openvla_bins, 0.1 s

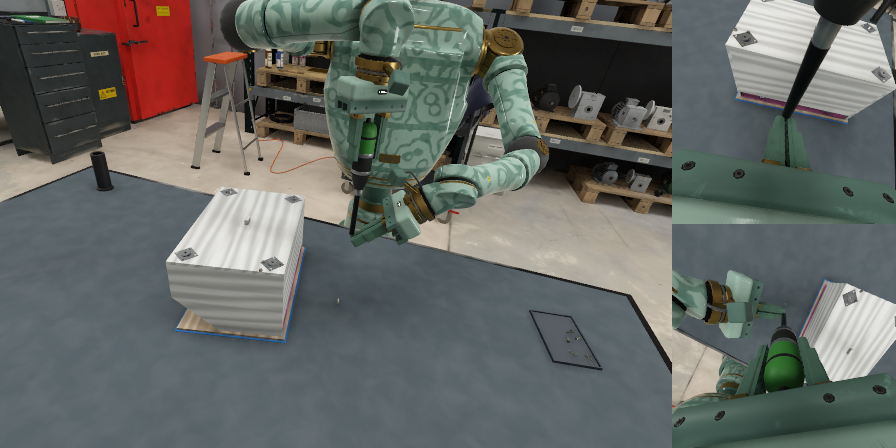R 49 -125 651, -11 86 51, -86 18 -48, 34. L 43 29 742, -83 46 31, 4 -50 86, 2. Base. Camera 574, 10 -86 -51

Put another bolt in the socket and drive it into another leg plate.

128 127 127 128 128 128 58 128 128 128 128 128 128 0 128 128 128
